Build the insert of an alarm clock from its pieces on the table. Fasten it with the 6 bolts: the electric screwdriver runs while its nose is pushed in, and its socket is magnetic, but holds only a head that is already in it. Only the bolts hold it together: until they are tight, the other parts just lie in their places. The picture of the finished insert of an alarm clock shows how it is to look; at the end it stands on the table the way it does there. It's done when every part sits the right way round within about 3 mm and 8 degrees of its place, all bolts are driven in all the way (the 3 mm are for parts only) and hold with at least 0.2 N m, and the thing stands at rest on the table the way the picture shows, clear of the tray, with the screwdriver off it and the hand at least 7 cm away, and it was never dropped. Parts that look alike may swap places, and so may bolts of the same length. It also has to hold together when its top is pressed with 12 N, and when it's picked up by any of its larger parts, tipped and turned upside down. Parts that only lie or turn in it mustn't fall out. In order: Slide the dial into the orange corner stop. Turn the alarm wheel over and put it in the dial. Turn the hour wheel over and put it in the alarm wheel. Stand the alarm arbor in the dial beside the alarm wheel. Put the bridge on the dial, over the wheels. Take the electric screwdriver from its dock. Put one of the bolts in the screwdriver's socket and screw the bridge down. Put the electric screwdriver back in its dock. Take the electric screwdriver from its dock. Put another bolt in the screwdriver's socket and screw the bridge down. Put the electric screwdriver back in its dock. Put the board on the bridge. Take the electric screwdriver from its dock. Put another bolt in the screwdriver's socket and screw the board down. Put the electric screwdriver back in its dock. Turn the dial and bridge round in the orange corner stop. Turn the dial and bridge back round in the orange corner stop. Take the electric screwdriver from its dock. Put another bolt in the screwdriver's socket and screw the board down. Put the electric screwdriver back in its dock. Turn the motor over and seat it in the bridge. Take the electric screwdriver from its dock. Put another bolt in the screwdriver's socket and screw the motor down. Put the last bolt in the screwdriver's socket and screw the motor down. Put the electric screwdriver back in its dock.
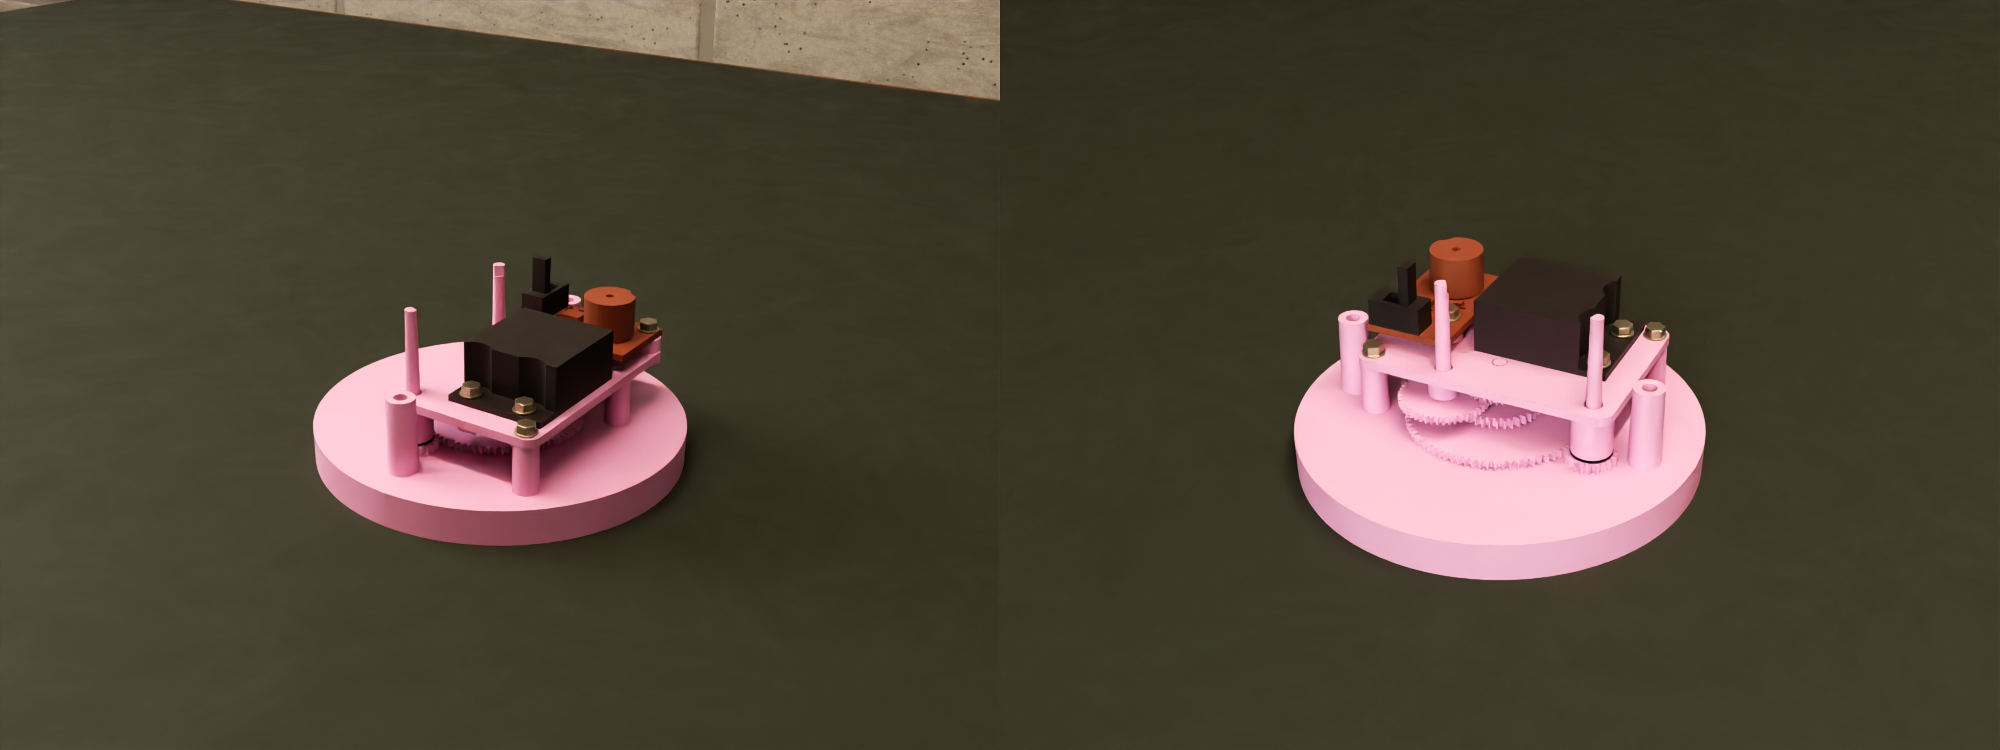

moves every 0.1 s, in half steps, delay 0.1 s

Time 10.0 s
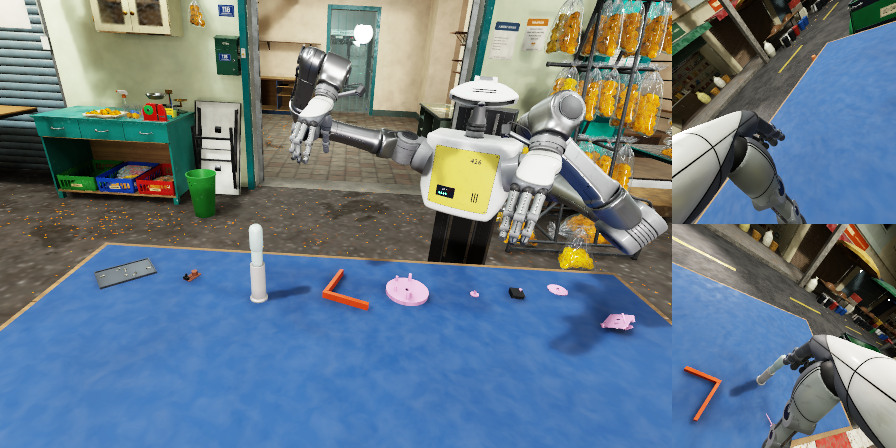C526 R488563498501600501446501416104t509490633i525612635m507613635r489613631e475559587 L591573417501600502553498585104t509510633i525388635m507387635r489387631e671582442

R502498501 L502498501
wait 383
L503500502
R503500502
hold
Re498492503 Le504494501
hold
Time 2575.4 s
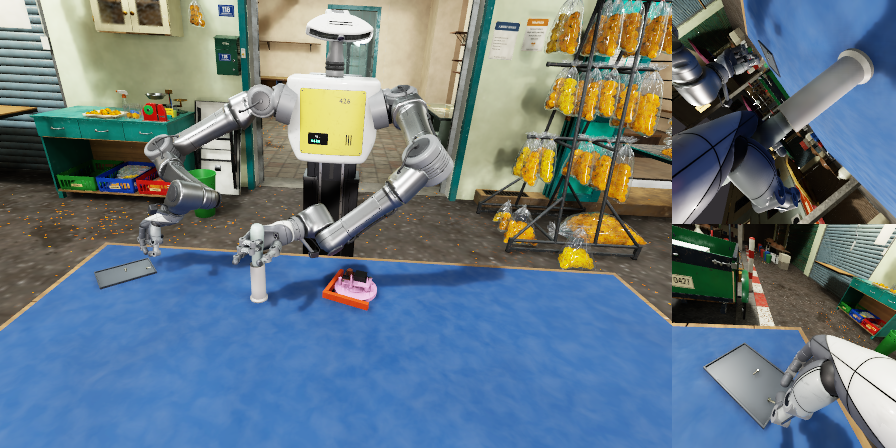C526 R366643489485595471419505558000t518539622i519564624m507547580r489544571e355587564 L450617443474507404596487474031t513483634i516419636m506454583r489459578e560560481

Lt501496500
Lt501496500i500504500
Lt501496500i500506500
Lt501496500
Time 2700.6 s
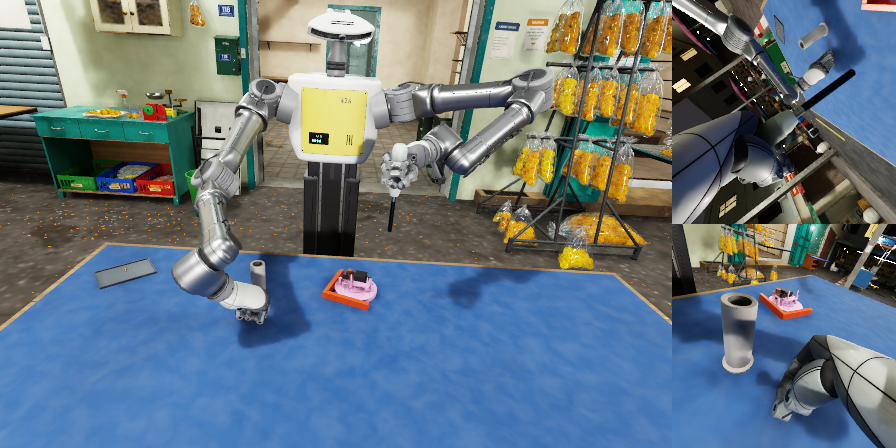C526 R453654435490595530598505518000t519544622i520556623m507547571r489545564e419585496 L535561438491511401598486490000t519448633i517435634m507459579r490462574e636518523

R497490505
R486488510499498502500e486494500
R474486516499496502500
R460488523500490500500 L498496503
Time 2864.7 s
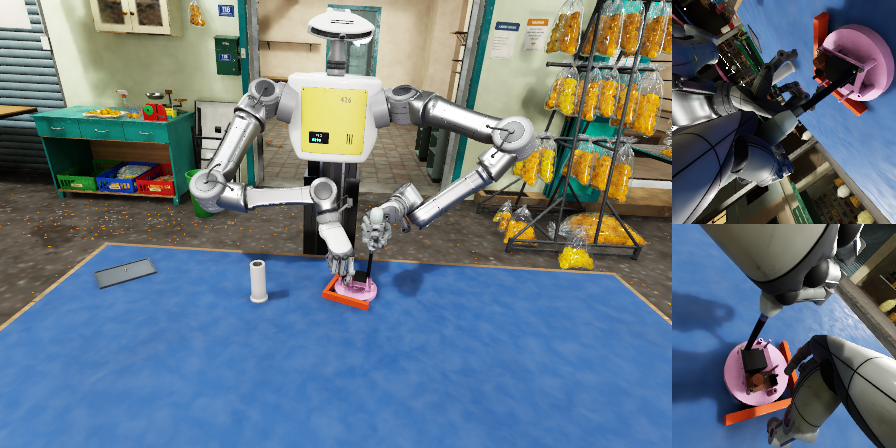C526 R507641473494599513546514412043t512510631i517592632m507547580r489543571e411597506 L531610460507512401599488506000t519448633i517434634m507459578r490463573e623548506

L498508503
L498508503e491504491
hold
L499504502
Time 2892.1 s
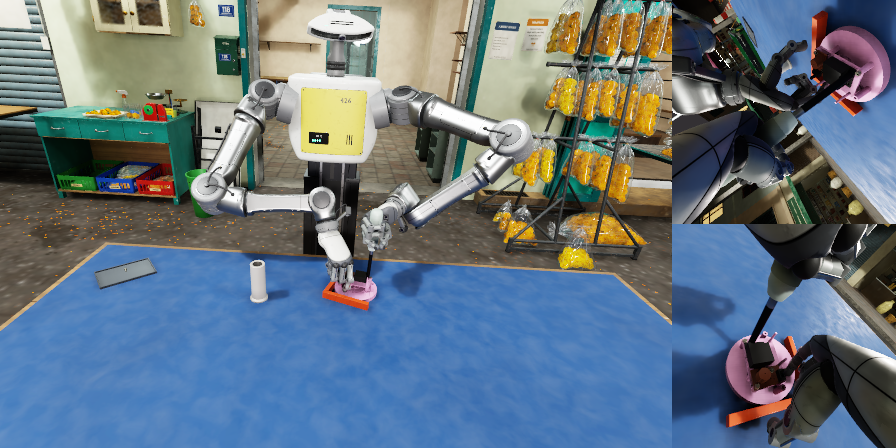C526 R507648473496599511546511412043t512510631i516590632m507547580r489543571e410601509 L532611460513513402599488512000t519448632i517435634m507460577r490464572e622550505

Ri500511501 L499492502t500497500
L500492500t500497500
L500494500t500496499m500498497
Ri500512501 L498494499t500496499
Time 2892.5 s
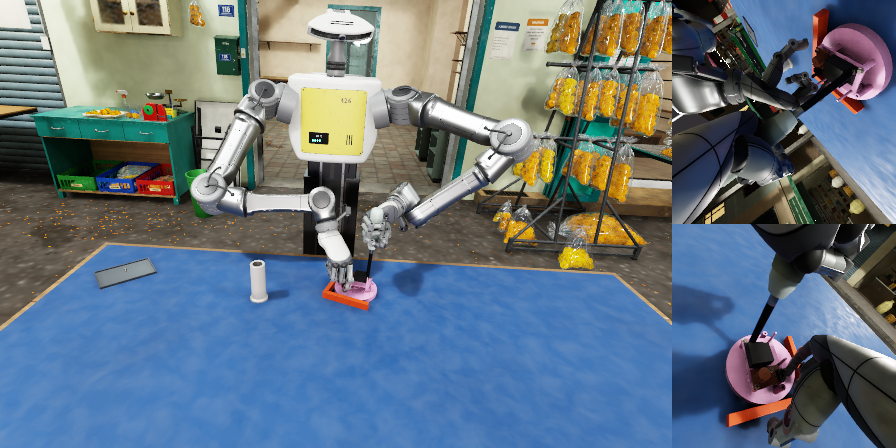C526 R507648473496599511546511412043t512510631i516590632m507547580r489543571e410601509 L532610460513512402599488512000t519449634i517434634m507459578r490464572e622550505

Ri500512502 L497494500t500496499
Lt500496499
Ri500513501 Lt500496498
Lt500496498
Lt500496499
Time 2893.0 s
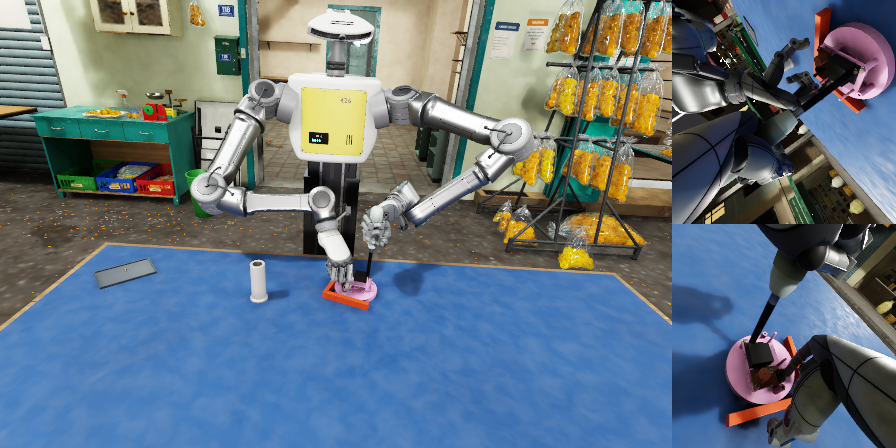C526 R507648473496599511546511412043t512510631i516590633m507547580r489543571e410601509 L532609461513512402599488512000t519448633i517434634m507459578r490464572e622550505

Ri500514500 Lt500497499
R496516502 Lt500497499
R496506502 Lt500497499
R497492500i500514500 Lt500497499
R499480502 Lt500497499
R500472503i500500499 Lt500497499
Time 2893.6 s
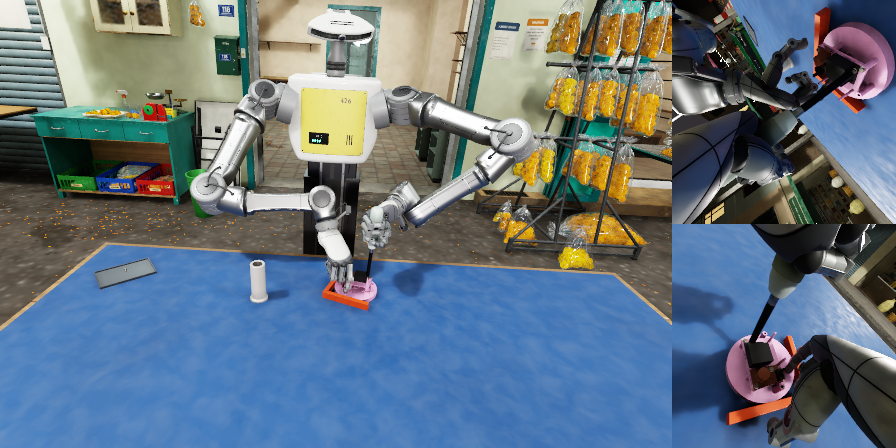C526 R506647473495599512546513412048t512510631i516601633m507547580r489543571e410600508 L532609460513512402599488512000t519448633i517434634m507460578r490464572e622550505

R499480504i500490499 Lt500497499
Ri500489499 Lt500497499
Ri500492500 Lt500497499
Lt500497499
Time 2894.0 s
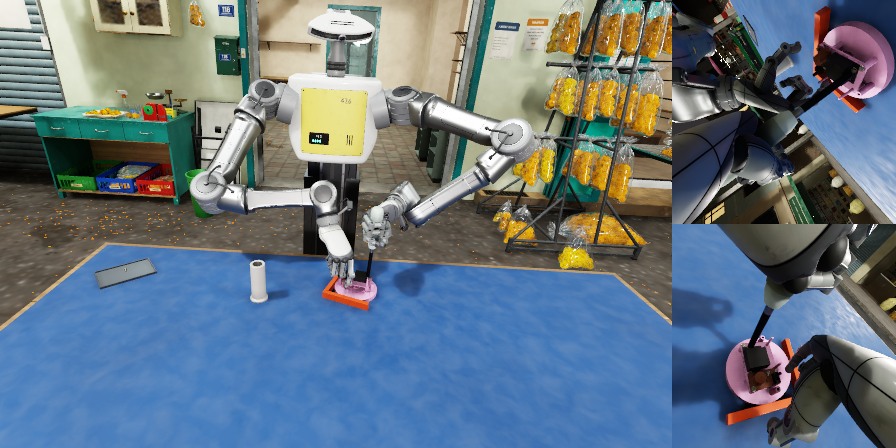C526 R507643473494599514546515412045t512510631i516595632m507547580r489543571e411598507 L532609460513512402599488512000t519448633i517434634m507460578r490464572e622550505

Lt500497499
Lt500497499
Lt500497499
Lt500497499
Lt500497499
Lt500497499
Lt500497499
Lt500497499
Lt500497499
Lt500497499
Lt500497499
Lt500497499
Lt500497499
Lt500497499
Lt500497499
Lt500497499
Lt500497499
Lt500497499
Lt500497499
Lt500497499
Lt500497499
Lt500497499
Lt500497499
Lt500497499
Lt500497499
Lt500497499
Lt500497499
Lt500497499
Lt500497499
Lt500497499
Lt500497499
Lt500497499
Lt500497499
Lt500497499
Lt500497499
Lt500497499
Lt500497499
Lt500497499
Lt500497499
Lt500497499
Lt500497499
Lt500497499
Lt500497499
Lt500497499
Lt500497499
Lt500497499
Lt500497499
Lt500497499
Lt500497499
Lt500497499
Lt500497499
Lt500497499
Lt500497499
Lt500497499
Lt500497499
Lt500497499
Lt500497499
Lt500497499
Lt500497499
Lt500497499
Lt500497499
Lt500497499
Lt500497499
Lt500497499
Lt500497499
Lt500497499
Lt500497499
Lt500497499
Lt500497499
Lt500497499
Lt500497499
Lt500497499
Lt500497499
Lt500497499
Lt500497499
Lt500497499
Lt500497499
Lt500497499
Lt500497499
Lt500497499
Lt500497499
Lt500497499
Lt500497499
Lt500497499
Lt500497499
Lt500497499
Lt500497499
Lt500497499
Lt500497499
Lt500497499
Lt500497499
Lt500497499
Lt500497499
Lt500497499
Lt500497499
Lt500497499
Lt500497499
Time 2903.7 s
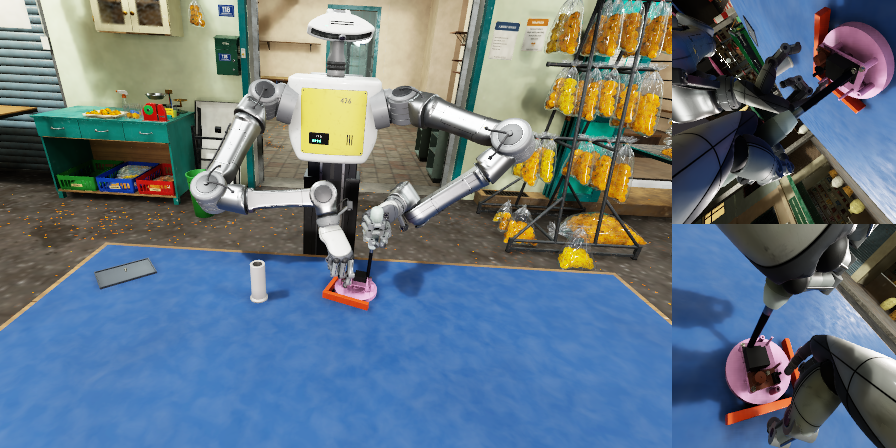C526 R507644473494599514546515412043t512510631i516592632m507547580r489543571e411598507 L532609460513512402599488512000t519448633i517434634m507460578r490464572e622550505

Lt500497499
Lt500497499
Lt500497499
Lt500497499
Lt500497499
Lt500497499
Lt500497499
Lt500497499
Lt500497499
Lt500497499
Lt500497499
Lt500497499
Lt500497499
Lt500497499
Lt500497499
Lt500497499
Lt500497499
Lt500497499
Lt500497499
Lt500497499
Lt500497499
Lt500497499
Lt500497499
Lt500497499
Lt500497499
Lt500497499
Lt500497499
Lt500497499
Lt500497499
Lt500497499
Lt500497499
Lt500497499
Lt500497499
Lt500497499
Rt500500501 Lt500497499
R499494502t499497503i500504503 L497494500t500497499
R499490502t499494503i500507503 L497492500t500497499
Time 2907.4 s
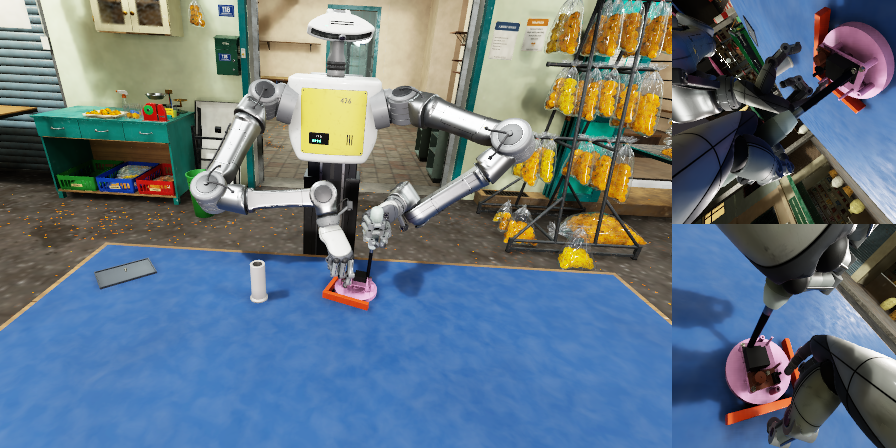C526 R507643473494599514546515412044t512510631i516592633m507547580r489543571e411598507 L532609460513512402599488512000t519448633i517434634m507460578r490464572e622550505

R497484500t499494502 L498482503t500497499
R497476500t500500499i500498500 L499470502t500497499
R487468501500498500500t502508495i500492496e488478486 L494460498t500497499
R473464503501494498500t502510493i500489492 L486454495t500497499
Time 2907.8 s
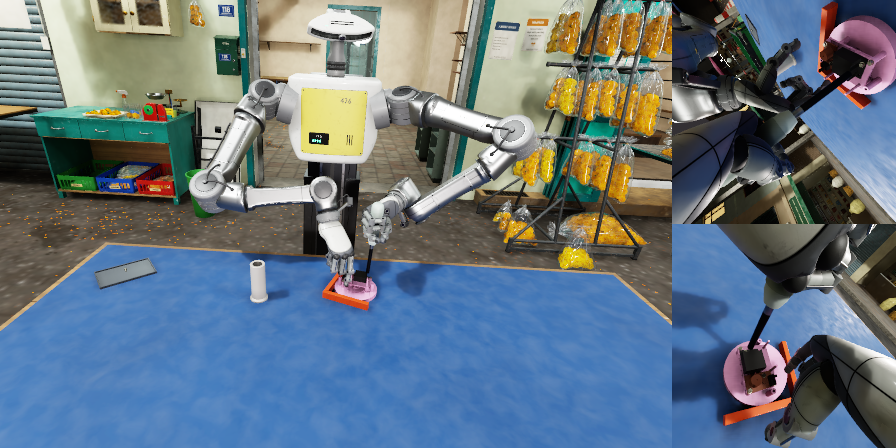C526 R506640473494599514546515412050t511506633i516596635m507547580r489543571e411597506 L532605460513512402599488512000t519448633i517434634m507459578r490464572e623547506

R452458506504488498500t503510491i500489490 L469452488501502498500t500497499e484468481
R435454506504482498500t502509492i500490492e428458506 L446452479501504498500t500497499
R421454505504478498500t502510495i501490496 L425456472501504498500t500497499
R414452504505476496500t501508498i501490499 L415458468500506500500t500497499
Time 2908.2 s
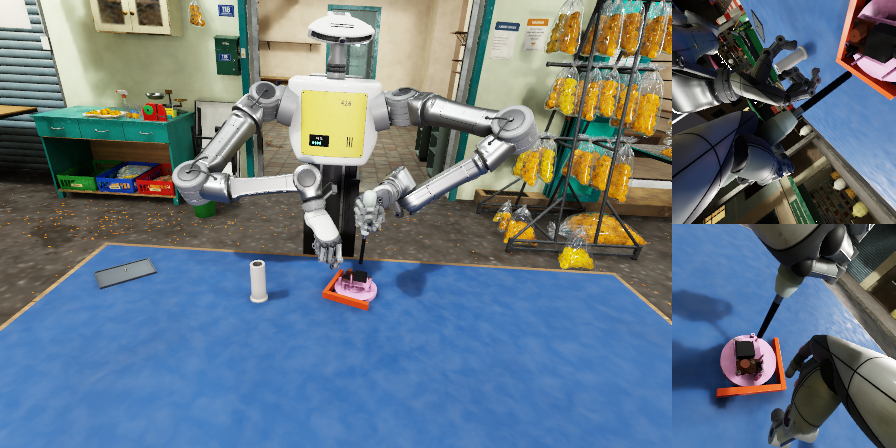C526 R495630473494599515555516418029t514519623i516581624m507547580r489543571e400591505 L524595456511512401599487510000t519448633i517434634m507459578r490464572e620541502

R411462506508476496500t501506500i501490500 L411464467500506500500t500497499
R409462505507474497500i501490500 L410458464501506498500t500497499e430474453
R404472508505474496500t501503500 L410458464503506500500t500497499
R400482511506472495500t501504500i501494500 L410456464502508501500t500497499e432468465
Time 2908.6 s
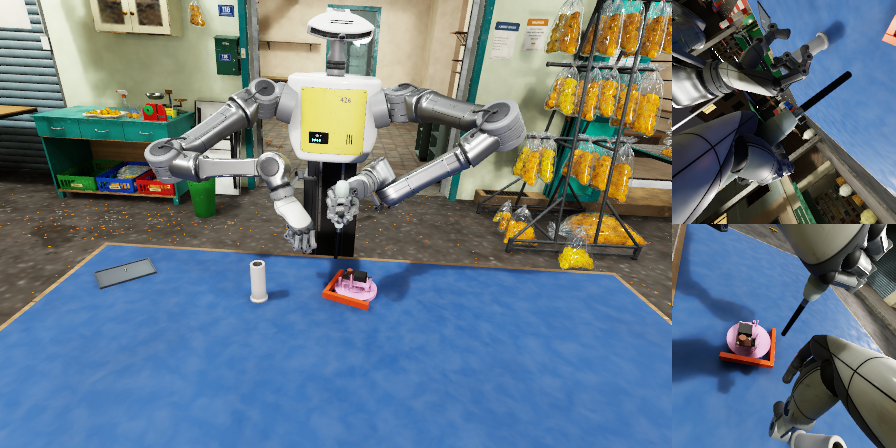C526 R476622474493598517570517430016t516526622i518569624m507547580r489543571e381577512 L505587447508512401599486506000t519448633i517434634m507459578r490464572e606537492

R395494510508472496500t501507500i501495500 L412458465500508500500t500497499
R393498503508472496500t501509500 L412456463501508498500t500497499e431466473
R393502506508472496500t500501500i500498499 L414456462503506500500t500497499
R394502509505472496500t500506498i501492497m500500499r500500499 L416454466502506501500t500497499e435468481
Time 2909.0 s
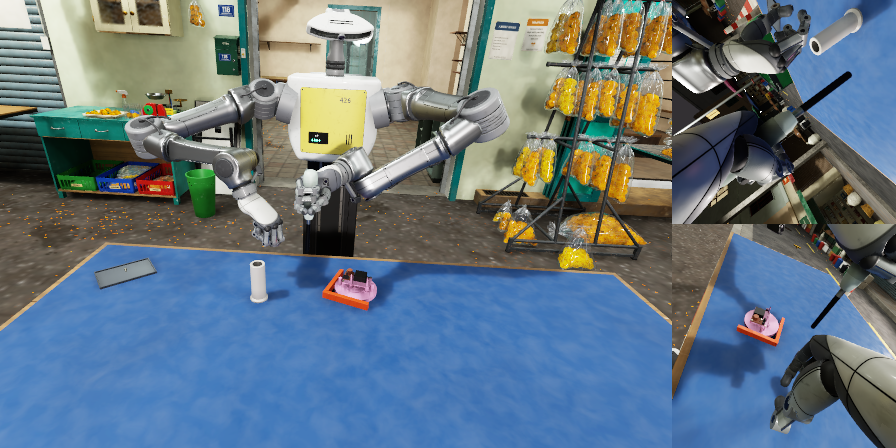C526 R453622475493598520583517447005t517534622i519564624m507547580r489543571e363563524 L485579439503512401599485501000t519448633i517434634m507459578r490464572e590531485

R394500509505470496500t501512496i502486494m500500496r500500497 L416454466500508500500t500497499
R395500507508470496500t502519493i504482490 L416458463501508498500t500497499
R394500504508472496500t501515495i502488493m500500497r500500497 L419460463503508500500t500497499e434478490
R397500501507472497500t499497502i498510504m500500502r500500503 L422462465502508501500t500497499
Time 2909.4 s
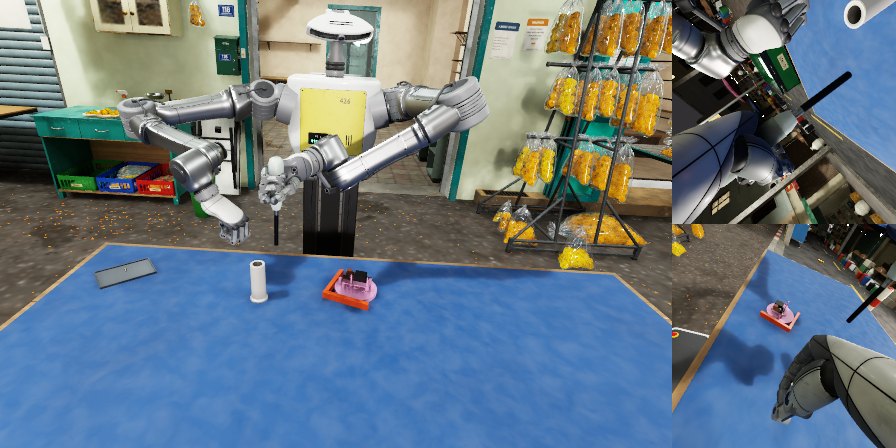C526 R430622476491597522593516467000t519542619i521553619m507547576r489544568e354552535 L466570431499512401599484497000t519448633i517434634m507459578r490464572e575525481

R396500505507470497500m500499504 L418458464500506500500t500497499
R397502508507470497500t499496503i497509504m500500504r500500503 L413454464500506500500t500497499e423480498
R395504510507470497500i498503501 L414454466502508501500t500497499
R393504506507470497500 L420460468503508500500t500497499
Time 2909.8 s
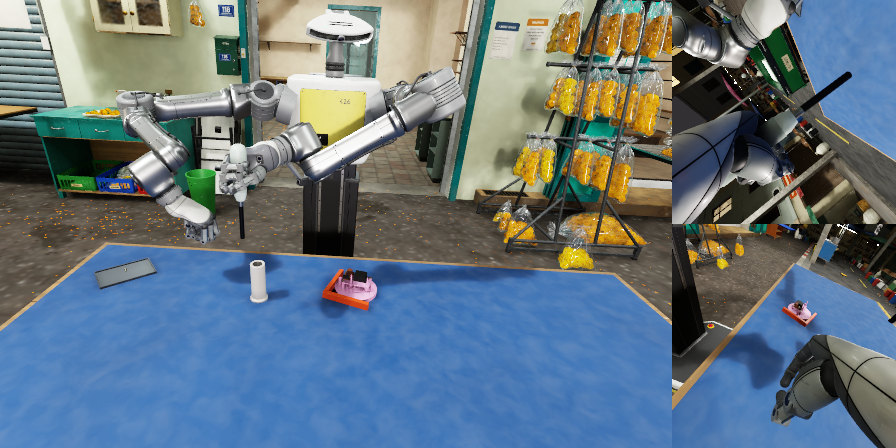C526 R407623477489597523598513489000t518539622i519563624m507546580r489543571e351548541 L447561422495511401598484493000t519448633i517434634m507459578r490464572e560520480

R396504503508472499500e505504489 L440470475t500497499
R398506502508472499500 L462478481500504500500t500497499
R403512503508472499500 L482484490t500497499
R403522506506472499500 Lt500497499
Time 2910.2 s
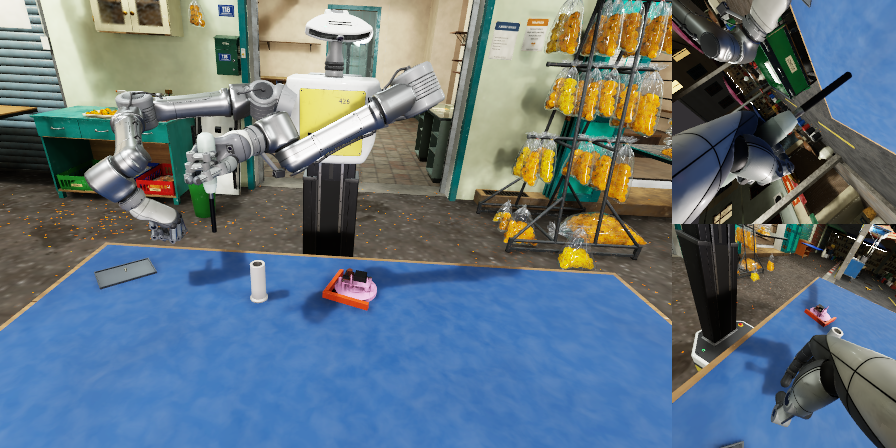C526 R384625477488596525599510510000t518539623i519563624m507547580r489543571e350548541 L435556417492512401598483490000t519448633i517434634m507459578r490464572e548518480

R406536505506472499500 Lt500497499
R409548507506474499500 Lt500497499
R416554505507476500500e530542453 L502498501502500501500t500497499
R421554501507476500500 Lt500497499
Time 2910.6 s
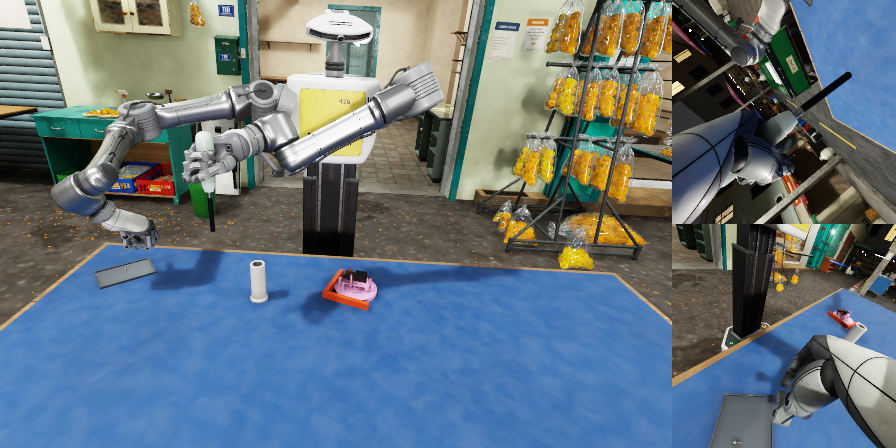C526 R364633478486596525595507529000t518539623i519563624m507547580r489543571e353554537 L435556417491512401598483489000t519448633i517434634m507459578r490464572e548518480

R438542501504478501500 Lt500497499
R457530506503484502500 Lt500497499
R475516507500490503500 Lt500497499
R491506506 Lt500497499
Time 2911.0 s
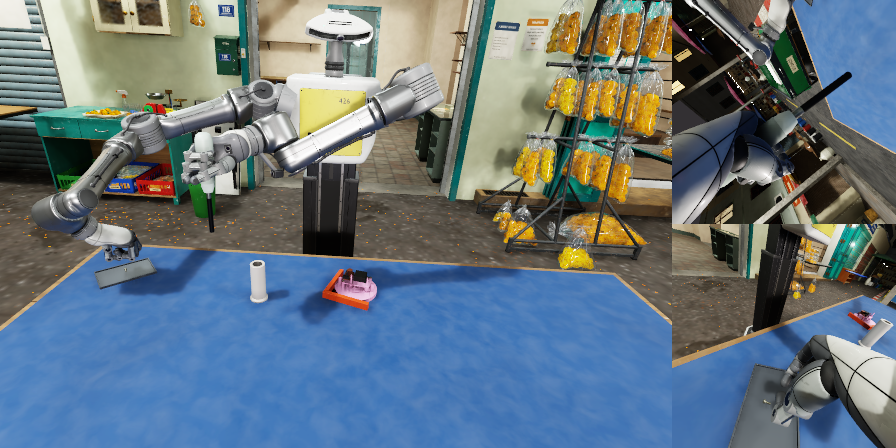C526 R352642478483595526591504541000t518539623i519563624m507547580r489543571e359561529 L434556417491512401598484489000t519448633i517434634m507459578r490464572e548518480

R499502504500498503500 Lt500497499
Lt500497499
Lt500497499
Lt500497499
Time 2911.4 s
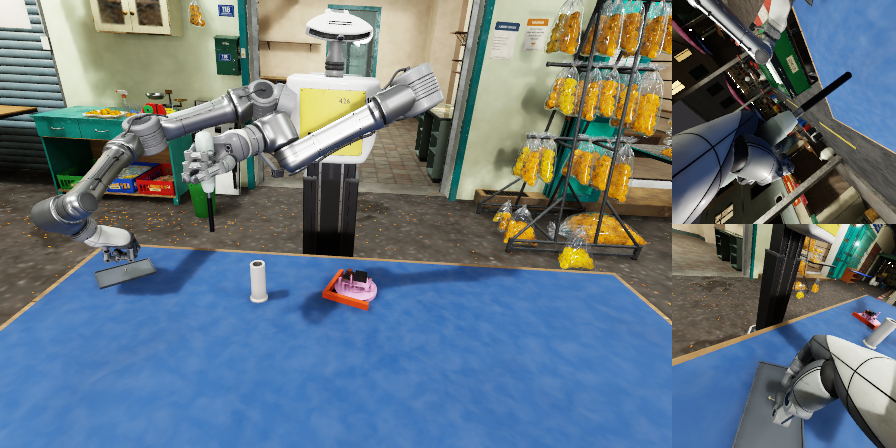C526 R351643478482595526590505543000t518539623i519563624m507547580r489543571e360562528 L435556417491512401598484489000t519448633i517434634m507459578r490464572e548518480

Lt500497499
Lt500497499
Lt500497499
Lt500497499
Lt500497499
Lt500497499
Lt500497499
Lt500497499
Lt500497499
Lt500497499
Lt500497499
Lt500497499
Lt500497499
Lt500497499
Lt500497499
Lt500497499
Lt500497499
Lt500497499
Lt500497499
Lt500497499
Lt500497499
Lt500497499
Lt500497499
Lt500497499
Lt500497499
Lt500497499
Lt500497499
Lt500497499
Lt500497499
Lt500497499
Lt500497499
Lt500497499
Lt500497499
Lt500497499
Lt500497499
Lt500497499
Lt500497499
Lt500497499
Lt500497499
Lt500497499
Lt500497499
Lt500497499
Lt500497499
Lt500497499
Lt500497499
Lt500497499
Lt500497499
Lt500497499
Lt500497499
Lt500497499
Lt500497499
Lt500497499
Lt500497499
Lt500497499
Lt500497499
Lt500497499
Lt500497499
Lt500497499
Lt500497499
Lt500497499
Lt500497499
Lt500497499
Lt500497499
Lt500497499
Lt500497499
Lt500497499
Lt500497499
Lt500497499
Lt500497499
Lt500497499
Lt500497499
Lt500497499
Lt500497499
R502502504500498500500 Lt500497499
R503508507500494500500 Lt500497499
R503520510500492500500 Lt500497499
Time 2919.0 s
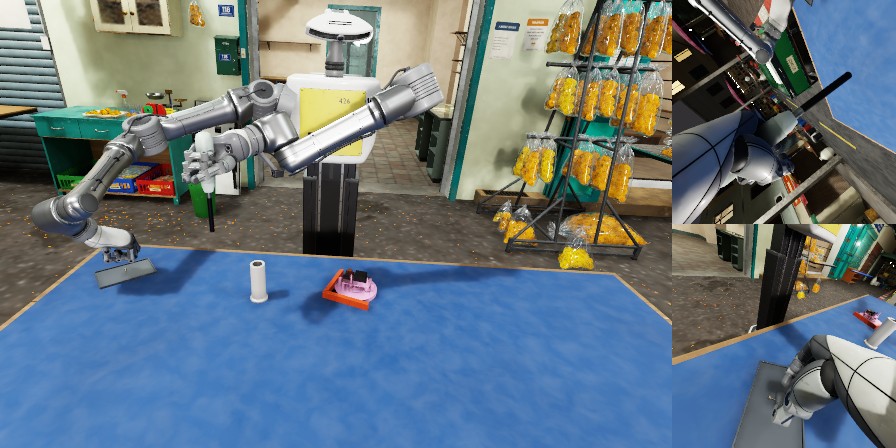C526 R351644479482595526590505544000t518539623i519563624m507547580r489543571e360562528 L435556417491512401598484489000t519448633i517434634m507459578r490464572e548518480

R504530512499488502500 Lt500497499
R504532512499488502500 Lt500497499
R504528512499490502500 Lt500497499
R501518508 Lt500497499
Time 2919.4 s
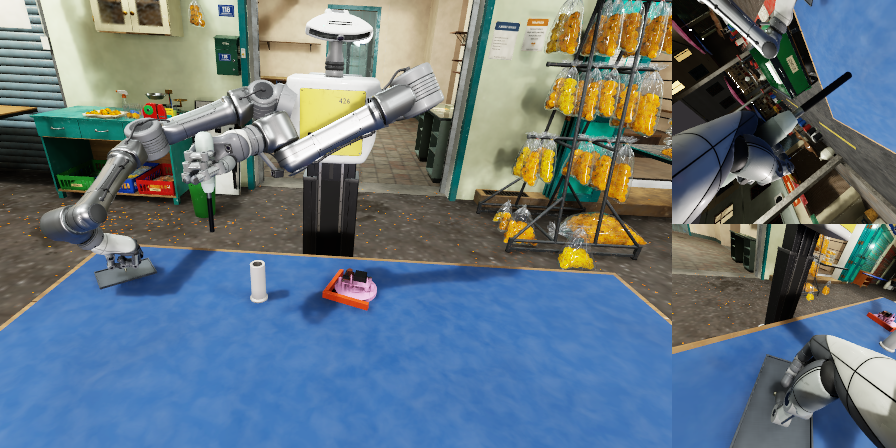C526 R351651480479595524586505551000t518539623i519563624m507547580r489543571e361566528 L435556417491512401598484489000t519448633i517434634m507459578r490464572e548518480

R501510506500498500500 Lt500497499
R500502503 Lt500497499
Lt500497499
Lt500497499
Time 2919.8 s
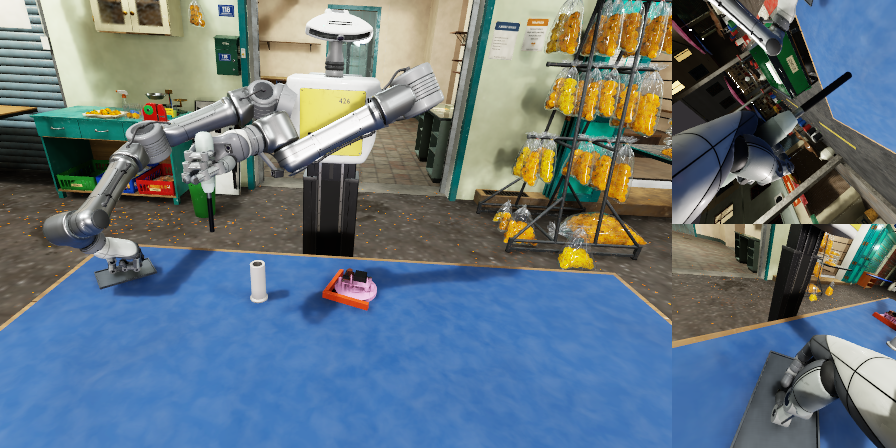C526 R350653481479595524585505552000t518539623i519563624m507547580r489543571e362568528 L434556417491512401598484489000t519448633i517434634m507459578r490464572e548518480

Lt500497499
Lt500497499
Lt500497499
Lt500497499
Lt500497499
Lt500497499
Lt500497499
Lt500497499
Lt500497499
Lt500497499
R505496503 Lt500497499
R505498503 Lt500497499
R505500503 Lt500497499
R503502502 Lt500497499
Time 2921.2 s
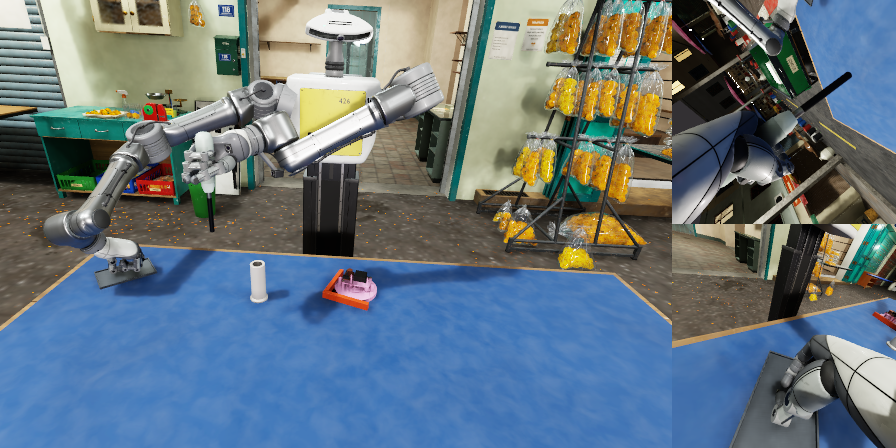C526 R351653481479595524585506552000t518539623i519563624m507547580r489543571e362568528 L435556417491512401598484489000t519448633i517434634m507459578r490464572e547518480

R503504502 Lt500497499
R502504504 Lt500497499
R502504504i500500501 Lt500497499
Lt500497499
Lt500497499
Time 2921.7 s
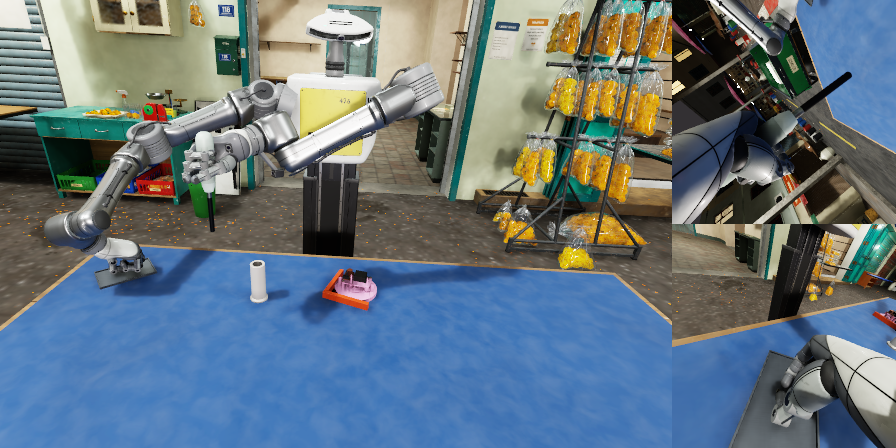C526 R351654481479595524585506552000t518539622i519562623m507547580r489543571e362568528 L435556417491512401598484489000t519448633i517434634m507459578r490464572e547518480

Lt500497499
Lt500497499
Rt500499500i499501502 Lt500497499
Lt500497499
Ri499502502 Lt500497499
Lt500497499
Lt500497499
Ri499503502 Lt500497499
Lt500497499
Lt500497499
Lt500497499
Ri499504502 Lt500497499
Ri499504503 Lt500497499
Lt500497499
Rt500500501 Lt500497499
Lt500497499
Ri499505503 Lt500497499
Lt500497499
Lt500497499
Rt500500499i498505503 Lt500497499
Lt500497499
Lt500497499
Lt500497499
Lt500497499
Rt500500501 Lt500497499
Lt500497499
Ri498506503 Lt500497499
Lt500497499
Lt500497499
Ri498506504 Lt500497499
Lt500497499
Lt500497499
Lt500497499
Lt500497499
Ri498507504 Lt500497499
Lt500497499
Lt500497499
Ri498507503 Lt500497499
Lt500497499
Rt500501500i499503502 Lt500497499
Rt500504499i500497500m500500499r500500499 Lt500497499
Rt501505498i501495498m500500497r500500497 Lt500497499
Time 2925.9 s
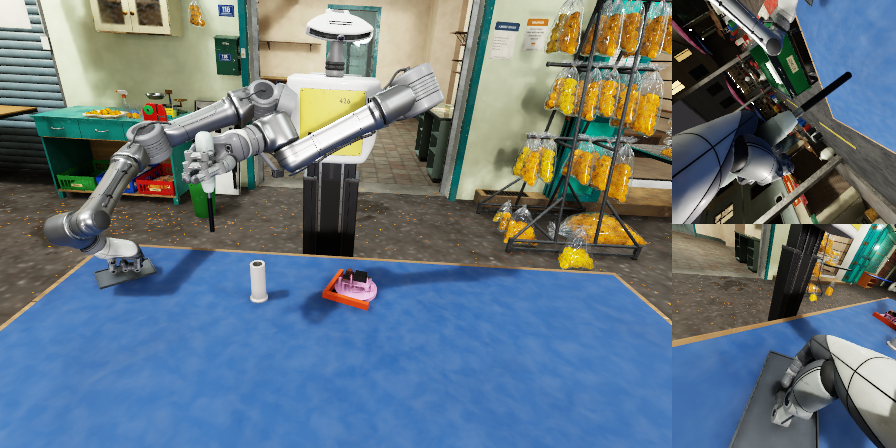C526 R351653481479595524585505552000t518539623i519563624m507547580r489543571e362568527 L435556417491512401598484489000t519448633i517434634m507459578r490464572e547518480

R502504504t500506498i501494498m500500496 Lt500497499
Rm500500496r500500497 Lt500497499
R502494504m500500497r500500497 Lt500497499
Rt500503500i500498500m500500497r500500497 Lt500497499
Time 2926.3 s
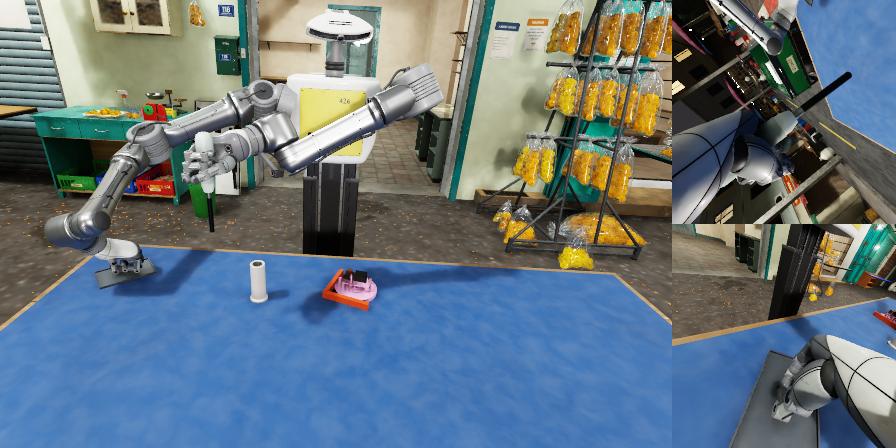C526 R351654481479595524585505552000t519544621i520557622m507547576r489543568e362568528 L434556417491512401598484489000t519448633i517434634m507459578r490464572e547518480

R502502504t500503499i500497499m500500497r500500497 Lt500497499
Rt500503499m500500497r500501497 Lt500497499
Rt500504499m500500497r500501497 Lt500497499
Rt500504499m500500497r500501497 Lt500497499
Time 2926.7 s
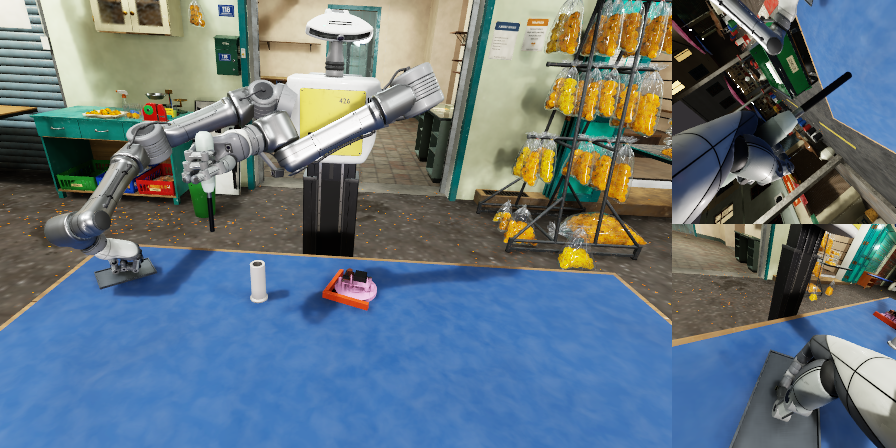C526 R351654481479595524585506552000t519544621i520557622m507547572r489544564e362568528 L435556417491512401598484489000t519448633i517434634m507459578r490464572e547518480

Rt500504499m500501498 Lt500497499
Rt500504499m500501498r500501498 Lt500497499
R503498502t500504499m500501499 Lt500497499
R505498503t500504499m500501499r500502499 Lt500497499
Rt500504499 Lt500497499
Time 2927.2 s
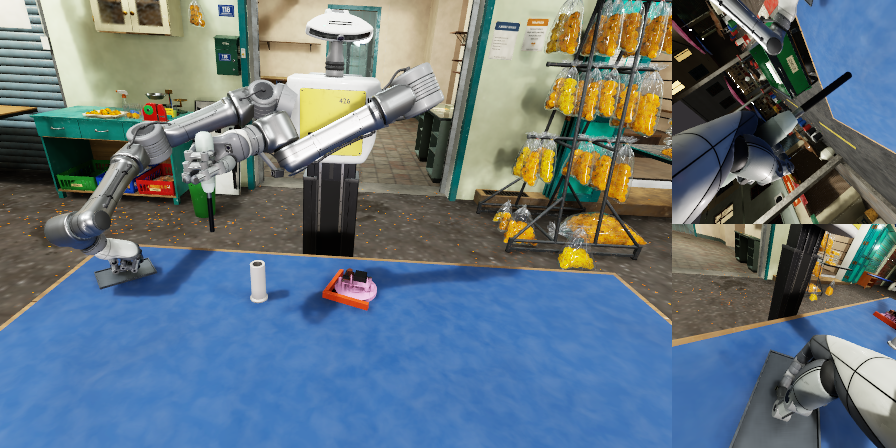C526 R351654481479595524585506552000t519544621i520557622m507548568r489545561e362568528 L435556417491512401598484489000t519448633i517434634m507459578r490464572e547518480

R502498504t500504499 Lt500497499
R500496503t500503499 Lt500497499
R500494503t500503499 Lt500497499
Rt500503499m500500501r500499501 Lt500497499
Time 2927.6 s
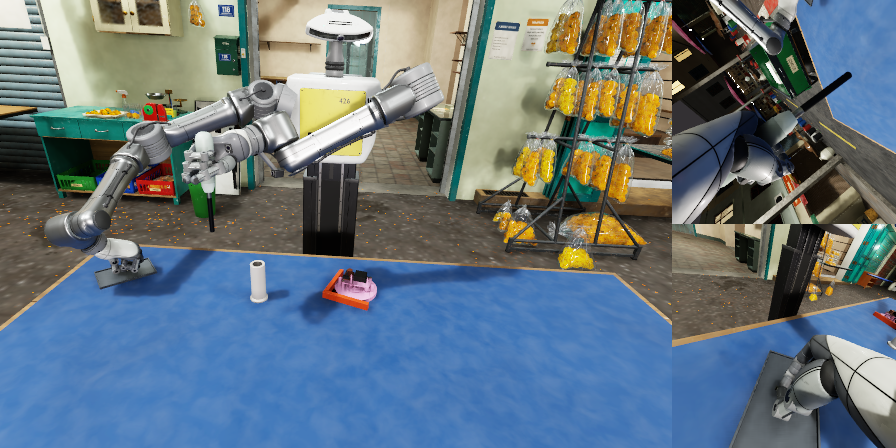C526 R351654481479595524585506552000t519545621i520557622m507548568r489547560e362568528 L435556417491512401598484489000t519448633i517434634m507459578r490464572e547518480

R503494502t500503499m500500502r500499502 Lt500497499
Ri501496499 Lt500497499
Rt500504499m499500500r499500500 Lt500497499
Rt500504499m500500499 Lt500497499
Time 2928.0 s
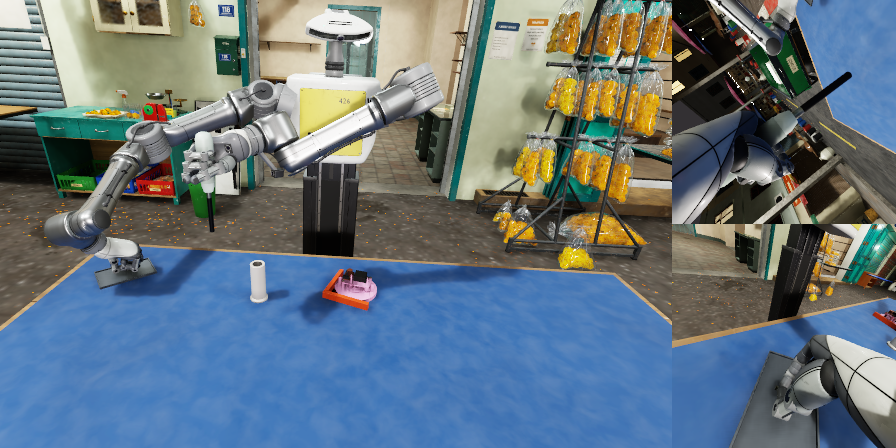C526 R351653481479595524585505552000t519545622i520557622m507548569r489546562e362568528 L434556417491512401598484489000t519448633i517434634m507459578r490464572e548518480

Rt500505498i500496498r500501499 Lt500497499
Rt500505498i500495498m500500499r500501499 Lt500497499
Rt500505498 Lt500497499
Rt500505498i501495498 Lt500497499
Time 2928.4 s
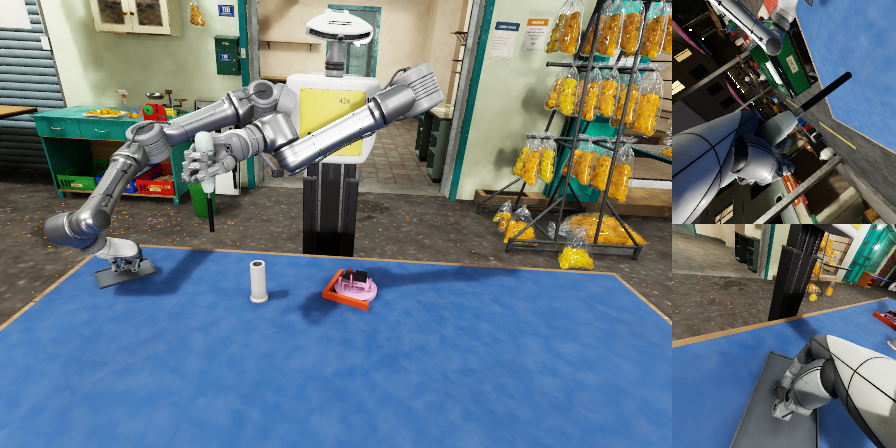C526 R351653481479595524585505552000t519545622i520557623m507548568r489547561e362568528 L435556417491512401598484489000t519448633i517434634m507459578r490464572e548518480

Rt500505498 Lt500497499
Rt500505498 Lt500497499
Rt500505498 Lt500497499
Rt500505498 Lt500497499
